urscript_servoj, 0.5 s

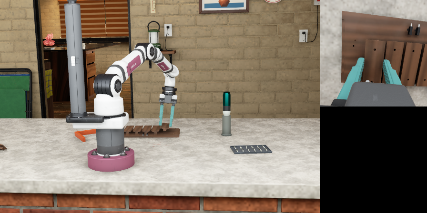R joints 20 64 55 -21 84 132, 475 -156 45, -15 11 -98, -3 99 12, 36. Camera -1460 -347 487, 98 11 -18, 11 -99 -2
servoj([0.3454, 1.1150, 0.9651, -0.3579, 1.4595, 2.3112])
rq_move(139)

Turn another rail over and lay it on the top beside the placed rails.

servoj([0.3465, 1.1211, 0.9756, -0.3482, 1.4368, 2.3163])
rq_move(155)
